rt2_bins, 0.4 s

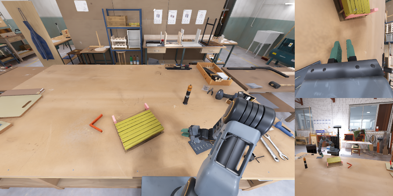R 442 -85 843, 45 73 -51, 61 17 78, 17. Base. Camera 25 167 1507, 76 1 -65, 1 -100 0

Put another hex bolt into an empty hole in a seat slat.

0 118 109 122 164 174 58 208 128 128 128
